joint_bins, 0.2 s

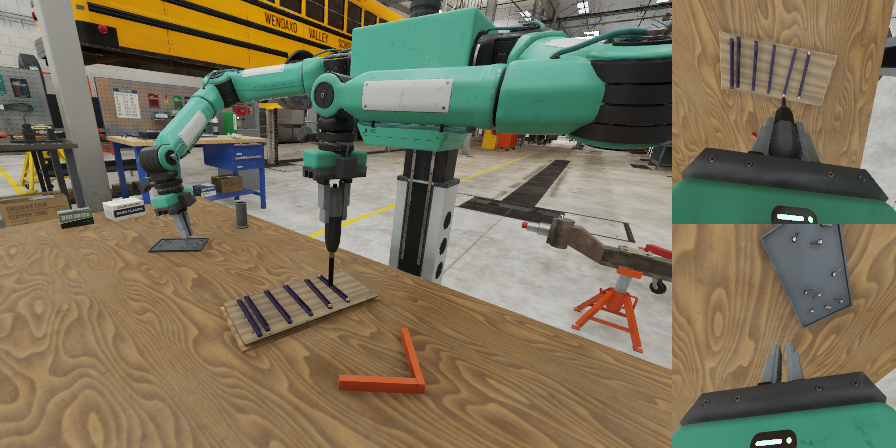R joints 78 60 -111 88 -83 62 83, 536 -415 835, -15 14 -98, -85 -52 5, 8. L joints 74 29 -88 116 -105 91 -20, 462 57 983, 1 0 -100, -96 29 -1, 30. Torso joints 729. Base. Camera 887 406 1155, -74 -59 -33, -64 77 4

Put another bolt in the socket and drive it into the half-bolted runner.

130 136 126 126 118 124 189 21 128 128 128 128 128 128 128 46 128 128 128 128
